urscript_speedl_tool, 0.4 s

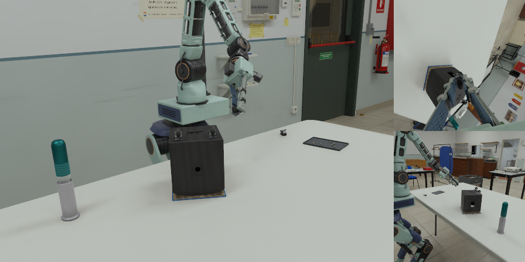R 121 242 1077, -11 63 -77, 61 -57 -55, 19. Base. Camera 1216, -1 28 96, 100 5 0

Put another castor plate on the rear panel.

speedl(in_tool([-0.121, 0.037, 0.052, -0.18, 0.12, -0.68]), a=5)
rq_move(254)
set_base([0.000, 0.000, 0.000])
